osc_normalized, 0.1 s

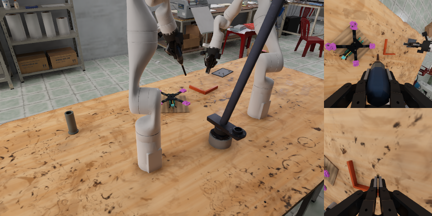R 510 -394 847, -11 37 -92, 10 -92 -38, 2. L 377 -34 1063, 11 -45 -88, 27 -84 46, 34. Camera -542 664 1433, 72 -47 -52, -55 -84 0

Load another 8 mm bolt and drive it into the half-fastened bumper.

[-0.035, 0.072, 0.001, 0.066, -0.062, 0.156, 1.00, 0.000, 0.000, 0.000, 0.000, 0.000, 0.000, 0.44]
